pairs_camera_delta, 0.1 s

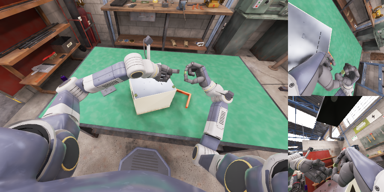R 197 -118 478, -99 -9 10, 7 -98 -17, 4, tips 17 32 107, 18 58 109, 7 44 69, -10 41 62, -21 40 56. L 162 -116 472, 99 11 13, 10 19 -98, 16, tips 17 -25 106, 17 -68 108, 7 -44 74, -10 -40 66, -21 -39 59. Base. Camera 1381, 0 -58 -82

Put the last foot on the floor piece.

R: position x=+4 y=-15 z=+5 rotation rx=-1.4 ry=+5.7 rz=-2.7 grip=-2 thumb thumb_x=+0 thumb_y=+1 thumb_z=-1 index index_x=+0 index_y=-2 index_z=-1 middle middle_x=+0 middle_y=+0 middle_z=+0 ring ring_x=+0 ring_y=+0 ring_z=-1 little little_x=+0 little_y=+0 little_z=+0 | L: position x=-24 y=-3 z=-6 rotation rx=+0.7 ry=-1.6 rz=+5.8 grip=+1 thumb thumb_x=+0 thumb_y=+0 thumb_z=+0 index index_x=+0 index_y=+0 index_z=+0 middle middle_x=+0 middle_y=+0 middle_z=+0 ring ring_x=+0 ring_y=+0 ring_z=+0 little little_x=+0 little_y=+0 little_z=+0
